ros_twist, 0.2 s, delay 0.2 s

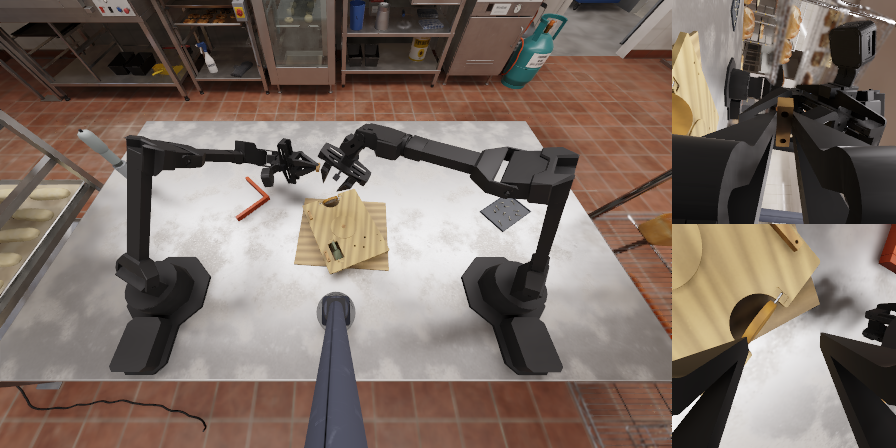R 357 12 880, 6 39 -92, 38 84 38, 46. L 414 66 894, -34 -93 13, 17 7 98, 8. Head 0 60. Camera -93 0 1412, 50 0 -87, 0 -100 0

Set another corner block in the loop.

right_twist: {linear: {x: -0.007, y: 0.008, z: 0.014}, angular: {x: 0.27, y: 0.50, z: -0.36}}
right_gripper: {position: 0.046}
left_twist: {linear: {x: 0.028, y: 0.006, z: -0.012}, angular: {x: -0.08, y: 0.12, z: 0.14}}
left_gripper: {position: 0.000}
head: {pan: 0.00, tilt: 0.00}
